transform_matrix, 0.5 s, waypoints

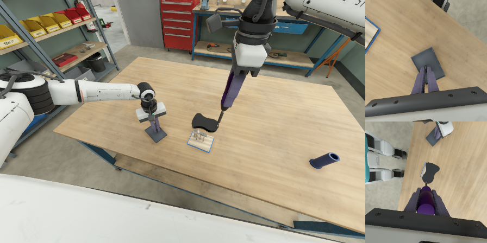R 466 -79 323, 1 -1 -100, 100 -1 1, 37. L 500 225 22, 0 0 -100, -57 82 0, 9. Base. Head 10 52. Camera 144 13 587, 61 11 -79, 17 -98 0
right matrix: 0.005 1.000 0.006 0.466 1.000 -0.005 -0.006 -0.079 -0.006 0.006 -1.000 0.323; gripper: 0.037
left matrix: -0.818 -0.575 0.002 0.500 -0.575 0.818 0.004 0.225 -0.004 0.002 -1.000 0.022; gripper: 0.009
base: 0.000 0.000 0.000
head: 0.175 0.909

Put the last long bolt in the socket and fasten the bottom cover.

right matrix: 0.005 1.000 0.006 0.466 1.000 -0.005 -0.006 -0.079 -0.006 0.006 -1.000 0.324; gripper: 0.027
left matrix: -0.819 -0.574 0.003 0.500 -0.574 0.819 0.003 0.226 -0.004 0.001 -1.000 0.014; gripper: 0.000
head: 0.173 0.908
